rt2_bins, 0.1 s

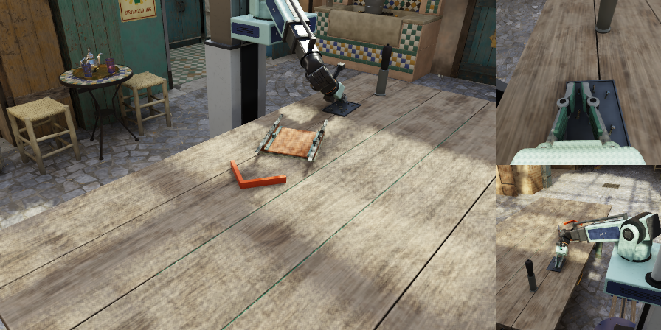R 493 -71 25, -6 82 -57, 100 7 0, 11. Base. Camera 1290 -1474 610, -60 63 -50, 73 68 0

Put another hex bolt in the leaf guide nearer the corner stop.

0 128 128 128 128 128 128 226 128 128 128
